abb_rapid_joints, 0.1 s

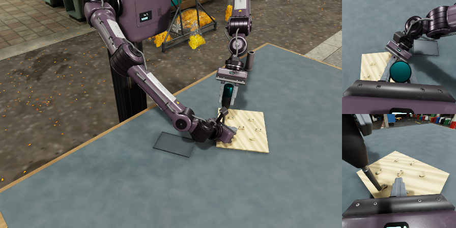R joints 70 15 -122 37 13 52 -102, 650 -12 22, 10 88 -47, 99 -11 1, 0. L joints 97 25 -110 84 -39 8 -89, 602 -26 150, 26 -51 -82, -89 -45 0, 35. Torso joints 692. Base. Camera 1070 -746 772, -57 52 -64, 68 73 -1
T_ROB_R: MoveAbsJ [69.9,15.1,-121.8,36.5,12.7,51.6,-102.0], vmax, fine, tool0;
T_ROB_R: g_MoveTo 0.0;
T_ROB_L: MoveAbsJ [96.7,24.7,-109.7,83.9,-38.5,8.3,-88.7], vmax, fine, tool0;
T_ROB_L: g_MoveTo 34.7;
Set_torso [692.4];
Set_base [0.0,0.0,0.0];

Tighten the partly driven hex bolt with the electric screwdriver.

T_ROB_R: MoveAbsJ [69.5,14.6,-122.2,35.8,12.1,51.6,-102.1], vmax, fine, tool0;
T_ROB_L: MoveAbsJ [96.2,24.5,-109.9,83.5,-38.2,8.3,-89.0], vmax, fine, tool0;
T_ROB_L: g_MoveTo 0.0;
